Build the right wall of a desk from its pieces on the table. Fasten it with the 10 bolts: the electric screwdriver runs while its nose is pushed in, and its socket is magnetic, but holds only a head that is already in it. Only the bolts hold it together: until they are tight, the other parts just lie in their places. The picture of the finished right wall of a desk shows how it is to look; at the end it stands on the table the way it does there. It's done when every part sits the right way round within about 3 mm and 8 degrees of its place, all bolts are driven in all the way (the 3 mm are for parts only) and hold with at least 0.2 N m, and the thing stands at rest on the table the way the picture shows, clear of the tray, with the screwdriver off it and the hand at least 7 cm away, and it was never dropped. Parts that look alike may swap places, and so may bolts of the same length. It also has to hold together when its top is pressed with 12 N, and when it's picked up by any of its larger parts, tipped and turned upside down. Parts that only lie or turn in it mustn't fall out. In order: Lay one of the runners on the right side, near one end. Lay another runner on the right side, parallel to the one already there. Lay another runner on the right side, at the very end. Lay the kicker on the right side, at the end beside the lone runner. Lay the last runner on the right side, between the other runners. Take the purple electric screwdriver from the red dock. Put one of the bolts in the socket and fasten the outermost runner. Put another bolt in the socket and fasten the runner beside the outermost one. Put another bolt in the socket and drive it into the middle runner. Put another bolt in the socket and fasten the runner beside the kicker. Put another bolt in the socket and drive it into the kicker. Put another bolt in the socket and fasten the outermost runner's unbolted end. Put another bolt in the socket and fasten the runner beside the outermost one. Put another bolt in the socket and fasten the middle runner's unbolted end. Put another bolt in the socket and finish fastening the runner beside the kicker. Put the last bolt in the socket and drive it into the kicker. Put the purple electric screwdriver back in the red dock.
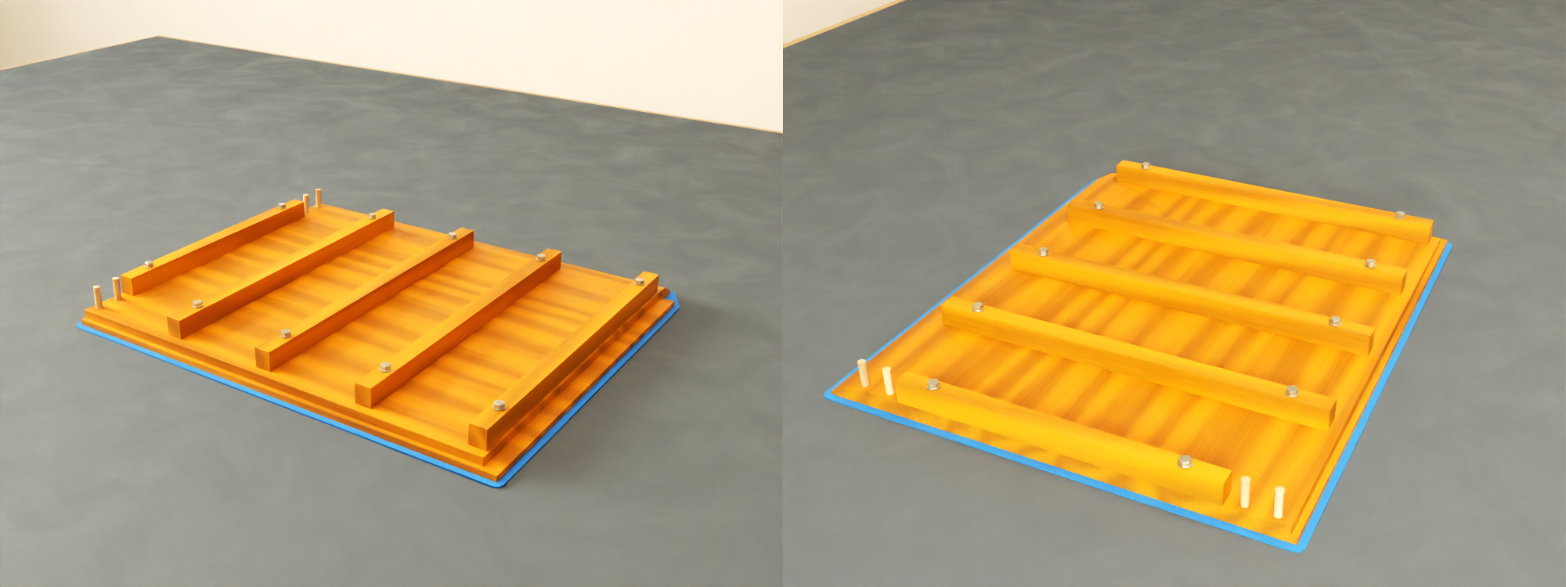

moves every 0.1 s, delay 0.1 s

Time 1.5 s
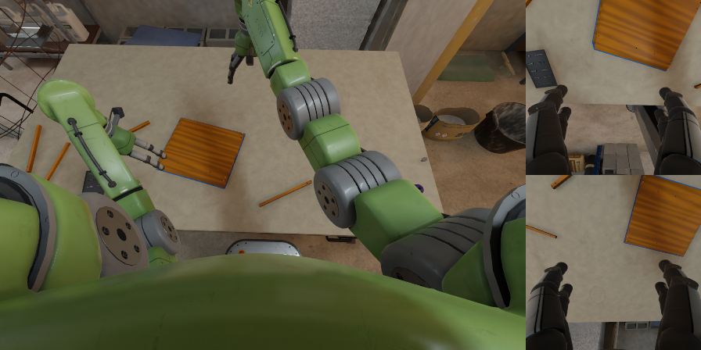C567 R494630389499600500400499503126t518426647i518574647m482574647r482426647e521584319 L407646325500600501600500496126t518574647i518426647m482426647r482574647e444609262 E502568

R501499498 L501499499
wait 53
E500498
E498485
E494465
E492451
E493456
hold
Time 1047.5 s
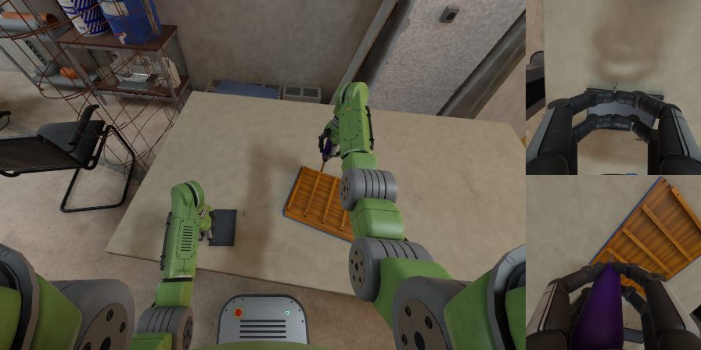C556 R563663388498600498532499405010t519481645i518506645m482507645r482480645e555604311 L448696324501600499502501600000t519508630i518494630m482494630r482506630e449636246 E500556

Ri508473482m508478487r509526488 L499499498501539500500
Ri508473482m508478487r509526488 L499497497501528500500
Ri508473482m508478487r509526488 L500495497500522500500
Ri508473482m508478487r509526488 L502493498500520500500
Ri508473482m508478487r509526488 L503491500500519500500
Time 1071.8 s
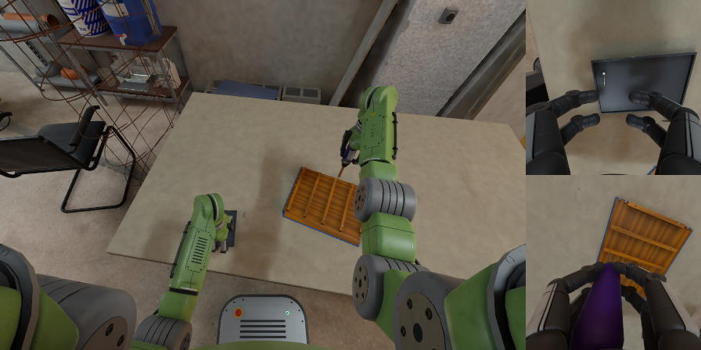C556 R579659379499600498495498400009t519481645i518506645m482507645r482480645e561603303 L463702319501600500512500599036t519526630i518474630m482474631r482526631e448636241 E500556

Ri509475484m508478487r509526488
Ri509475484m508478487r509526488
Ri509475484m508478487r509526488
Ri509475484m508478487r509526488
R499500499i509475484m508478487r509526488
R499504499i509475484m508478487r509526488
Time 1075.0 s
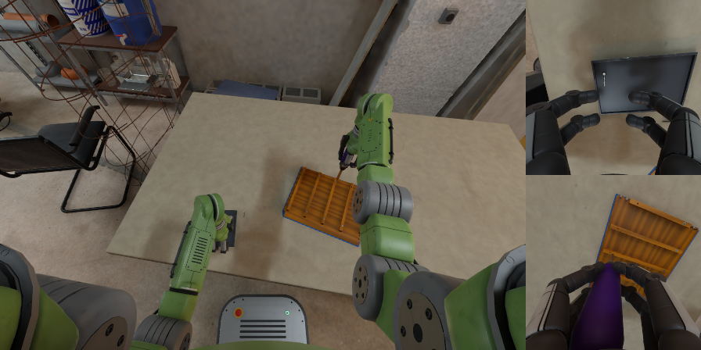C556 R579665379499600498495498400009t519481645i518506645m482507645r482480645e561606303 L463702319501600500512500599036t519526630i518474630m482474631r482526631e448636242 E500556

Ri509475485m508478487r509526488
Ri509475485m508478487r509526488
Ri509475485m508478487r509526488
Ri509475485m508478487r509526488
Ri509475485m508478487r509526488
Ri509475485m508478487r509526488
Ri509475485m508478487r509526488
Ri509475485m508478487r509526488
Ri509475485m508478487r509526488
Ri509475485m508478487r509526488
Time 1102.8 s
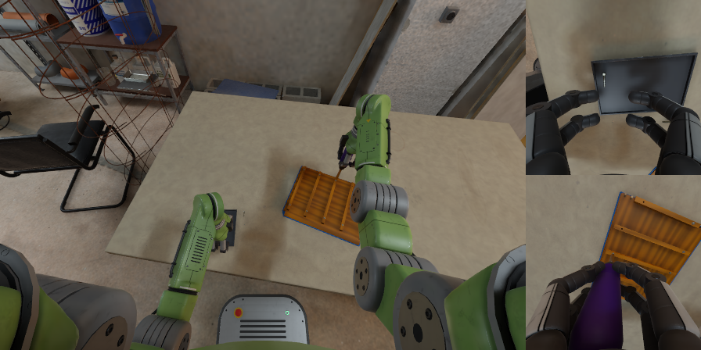C556 R579667381499600499495499400009t519481645i518506645m482506645r482480645e562609305 L462701319501600500512500599036t519526630i518474630m482474631r482526631e448635242 E500556

Ri504474484m504476485r505526488 L497504499
Ri504474484m504476485r505526488 L498507499
Ri504474484m504476485r505526488 L498509499
Ri504474484m504476485r505526488 L499509499
Ri504474484m504476485r505526488 L499508499
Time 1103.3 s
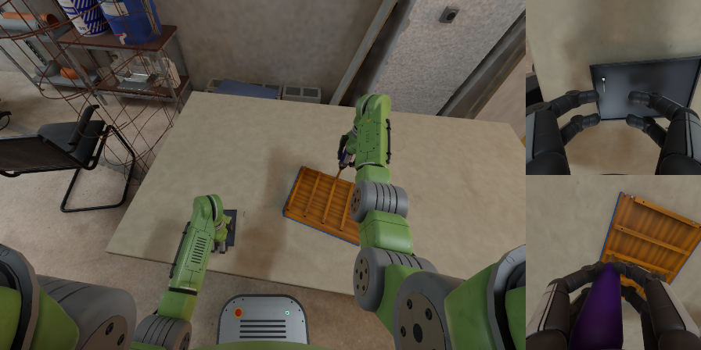C556 R579667381499600499495499400009t519481645i518506645m482506645r482480645e562609305 L461704319501600500512500599036t519526630i518474630m482474631r482526631e449635242 E500556

Ri504474484m504476485r505526488 L499507499
Ri504474484m504476485r505526488 L499505499
Ri504474484m504476485r505526488
Ri504474484m505476485r505526488
Ri504474484m505476485r505526488 Li500500502
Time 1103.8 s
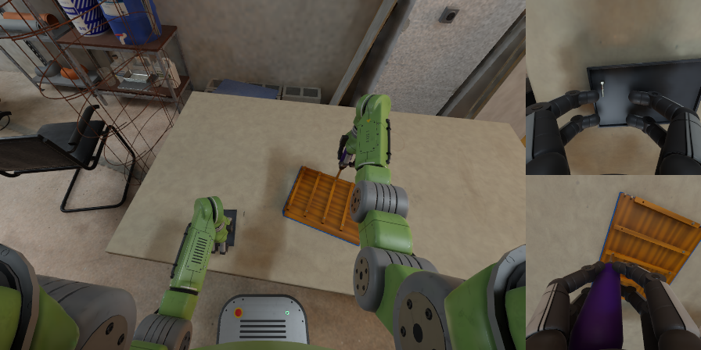C556 R579667381499600499495499400009t519481645i518506645m482506645r482480645e562609305 L461707319501600500512500599036t519526630i518474629m482474630r482526631e448636242 E500556

Ri504474484m505476485r505526488 Lt500493501i500503502m500504501r500496500
Ri504474484m505476485r505526488 L500501498t500488500i500509501m500510500r500490500
Ri504474484m505476485r505526488 Lt500488500i500511501m500512500r500488500
Ri505474484m505476485r505526488 Lt500502499i500501500m500501500r500499499
Ri505474484m505476485r505526488 Lt500501499i500503498m500503498r500497498
Ri505474484m505476485r505526488 Lt500500499i500503498m500503498r500497498
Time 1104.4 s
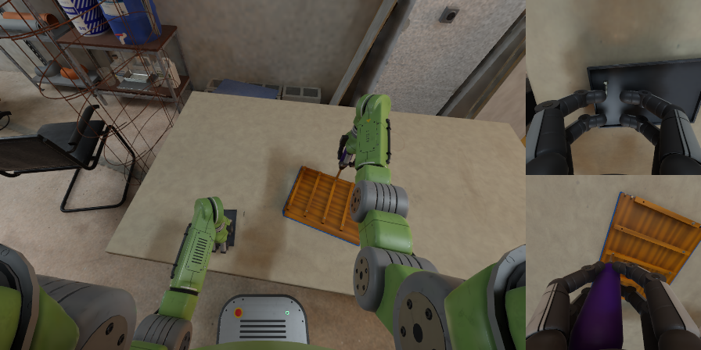C556 R579667381499600499495499400009t519481645i518506645m482506645r482480645e562609305 L461707319501600500512500599016t519516630i518484630m482484630r482516631e449636242 E500556

Ri505474484m505476485r505526488
Ri505474484m505476485r505526488 Lt500497499i500503499r500496499
Ri505474484m505476485r505526488 Lt500497500i500503500m500503500r500497500
Ri505474484m505476485r505526488 Li500503500r500497500
Ri505474484m505476485r505526488 Lt500498500m500503500
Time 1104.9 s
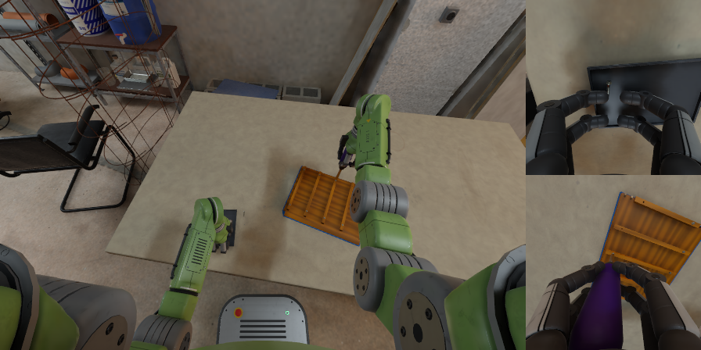C556 R579667381499600499495499400009t519481645i518506645m482506645r482480645e562609305 L461707319501600500512500599012t519515629i518487628m482487628r482513629e449636242 E500556

Ri505474484m505476485r505526488 L499500499t500498500i500503500m500503500r500497500
Ri505474484m505476485r505526488 L499501499t500498500
Ri505474484m505476485r505526488 Lt500500501i500498502m500498502r500502502
Ri505474484m505476485r505526488 L500502499
Ri505474484m505476485r505526488 L500502499t500501501i500497502
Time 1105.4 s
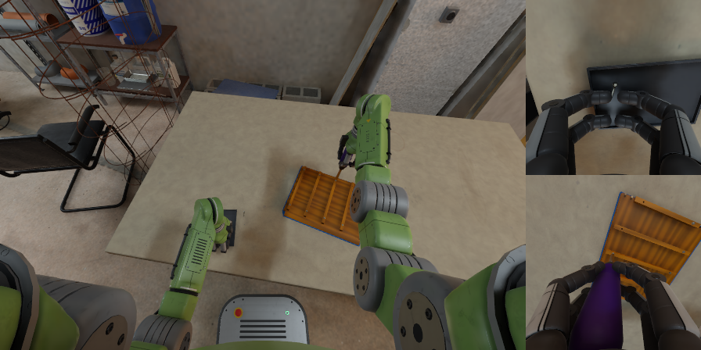C556 R579667381499600499495499400009t519481645i518506645m482506645r482480645e562609305 L461708319501600500512500599006t519512629i518490629m482490629r482510629e449636242 E500556

Ri505474484m505476485r505526488 Lt500496501i500503502m500503501r500496501
Ri505474484m505476485r505526488 Lr500495500
Ri505474484m505476485r505526488 Lt500495500m500504501r500495500
Ri505474484m505476485r505526488 L499503498t500496500i500504500m500504500r500495499
Ri505474484m505476485r505526488 Lt500496500i500504500m500504500r500496500
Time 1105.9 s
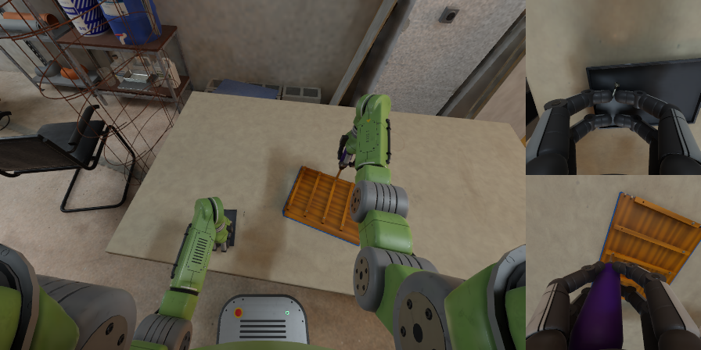C556 R579667381499600499495499400009t519481645i518506645m482506645r482480645e562609305 L461708319501600500512500599001t519508630i518491630m482492630r482508631e448636242 E500556

Ri505474484m505476485r505526488 Lt500501500i500501500m500501500r500499499
Ri505474484m505476485r505526488 Lt500499499i500504498m500504498r500496497
Ri505474484m505476485r505526488 Lt500499498i500505497m500505497r500495496e500509500
Ri505474484m505476485r505526488e500499501 Lt500498499r500494497
Ri505474484m505476485r505526488 Le500505501
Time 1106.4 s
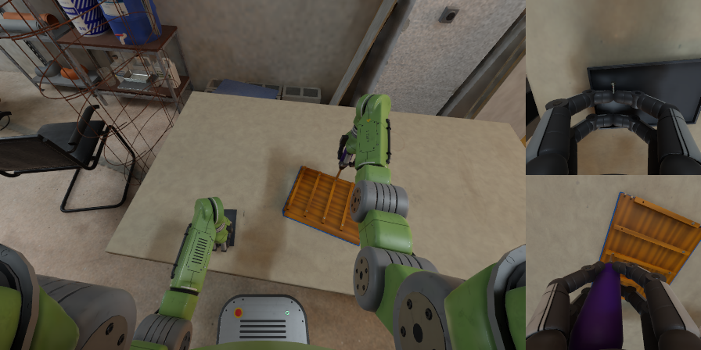C556 R579666382499600499495499400009t519481645i518506645m482506645r482480645e562609305 L461707319501600500512500599000t519506630i518493630m482494630r482506630e448636242 E500556

Ri505474484m505476485r505526488
Ri505474484m505476485r505526488
Ri505474484m505476485r505526488 Lt500498499
Ri505474484m505476485r505526488
Ri505474484m505476485r505526488
Ri505474484m505476485r505526488
Ri505474484m505476485r505526488
Ri505474484m505476485r505526488 Li500505499
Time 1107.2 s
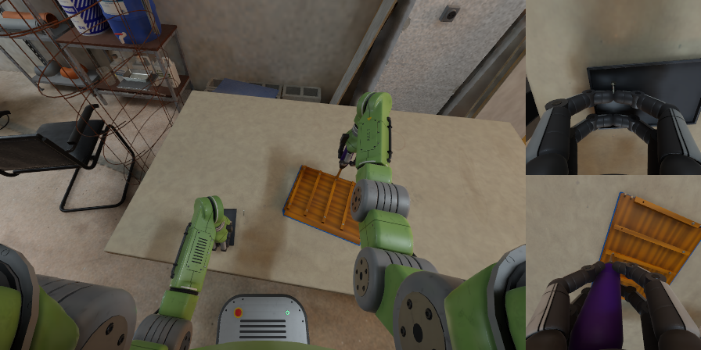C556 R579665382499600499495499400009t519481645i518506645m482506645r482480645e562608305 L461706319501600499512500599000t519506630i518493629m482494630r482506630e448637242 E500556

Ri505474484m505476485r505526488
Ri505474484m505476485r505526488
Ri505474484m505476485r505526488
Ri505474484m505476485r505526488
Ri505474484m505476485r505526488
Ri505474484m505476485r505526488
Ri505474484m505476485r506526488
Ri505474484m505476485r506526488
Ri505474484m505476485r506526488
Ri505474484m505476485r506526488
Ri505474484m505476485r506526488
Ri505474484m505476485r506526488
Ri505474484m505476485r506526488
Ri505474484m505476485r506526488
Ri505474484m505476485r506526488
Ri505474484m505476485r506526488
Ri505474484m505476485r506526488
R499497499i505474484m505476485r506526488 L499502499
R499490499i505474484m506476485r506526488 L499500499
R500484499i505474484m506476485r506526488 L499497499
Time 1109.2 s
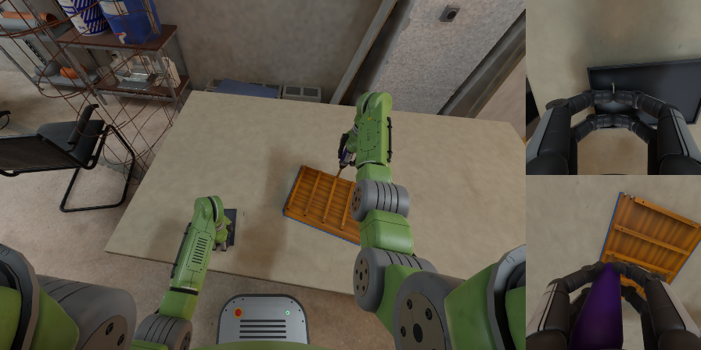C556 R579665382499600499495499400009t519481645i518506645m482506645r482480645e562608305 L461706319501600499512501599000t519507630i518493630m482494630r482506630e448637242 E500556

R500486499i505474484m506476485r506526488 L499492499500502499500
Ri505474484m506476485r506526488 L499486499500505499500t500497498i500505497
Ri505474484m506476485r506526488 L500481498500510500500
Ri505474484m506476485r506526488 L501478497500514500500
Ri506474484m506476485r506526488 L502476498500517500500
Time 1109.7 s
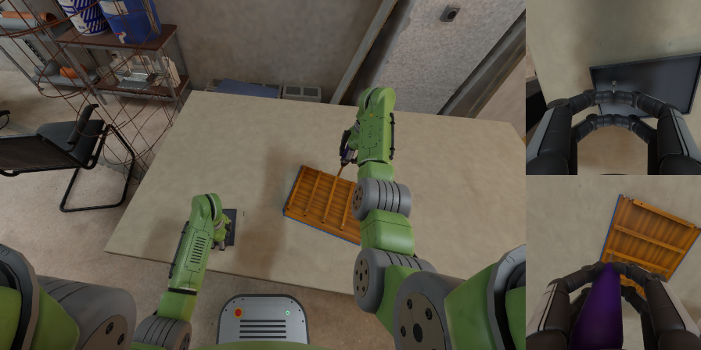C556 R579661381499600499495499400009t519481645i518506645m482506645r482480645e562606305 L461701318501600499520500598000t519507630i518493630m482494630r482506630e449635241 E500556

Ri506474484m506476485r506526488 L502476499500518500500
Ri506474484m506476485r506526488 L502476500500518500500
Ri506474484m506476485r506526488 L503477501500517500500
Ri506474484m506476485r506526488 L504480502500517500500
Ri506474484m506476485r506526488 L504484503500518500500
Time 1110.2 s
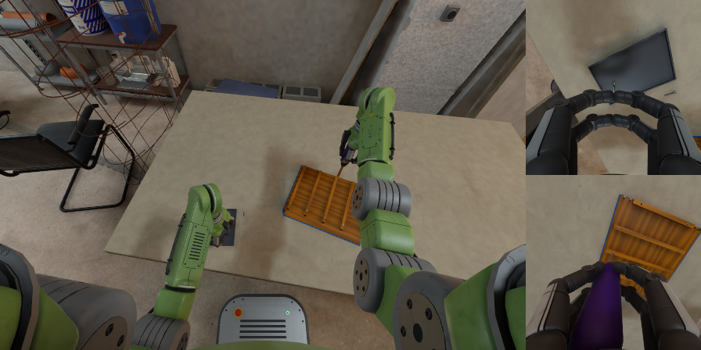C556 R579661381499600499495499400009t519481645i518506645m482506645r482480645e562606305 L463688319501600499549500587000t519507630i518493630m482494630r482506630e449631242 E500556

Ri506474484m506476485r506526488 L503489505499518500500
Ri506474484m506476485r506526488 L504493506499518500500
Ri506474484m506476485r506526488 L504496506500517500500
Ri506474484m506476485r506526488 L505498506500517500500
Ri506474484m506476485r506526488 L506500507501517500500
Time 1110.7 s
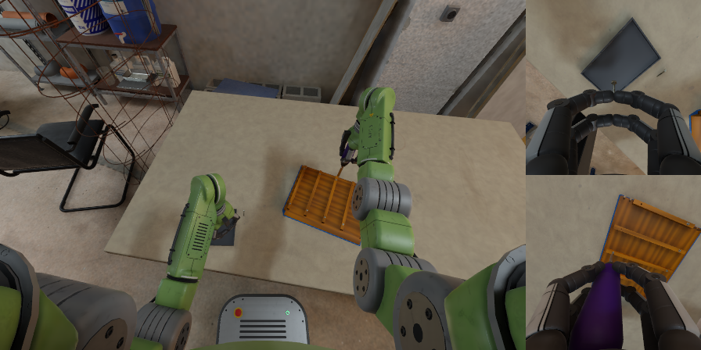C556 R579661381499600499495499400009t519481645i518506645m482506645r482480645e562606305 L466683321500600498574501567000t519507630i518493630m482494630r482506630e449629247 E500556

R497497498i506474484m506476485r506526488 L506500508502516500500
R486496495500501500500i506474484m506476485r506526488 L507500509504512502500
R474494492500502500500i506474484m506476485r506526488 L508500510507508504500
R465492489499502500500i506474484m506476485r506526488 L509502510510504505500
R462489488499502500500i506474484m506476485r506526488 L510502511513501506500
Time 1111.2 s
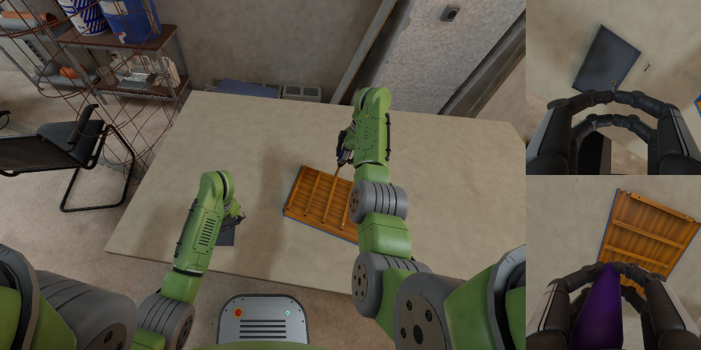C556 R574661380499600499493499400009t519481645i518506645m482506645r482480645e559607303 L469683326497600503588501547000t519507630i518493630m482494630r482506630e450629250 E500556

R462489488499503500500i506474484m506476485r506526488 L509504511515499507500
R463491489499503500500i506474484m506476485r506526488 L509505512515499508500
R463491489499503500500i506474484m506476485r506526488 L509505512515500508500
R462491489499503500500i506474484m506476485r506526488 L509505512516500508500
R462490489i506474484m506476485r506526488 L509504511516500507500
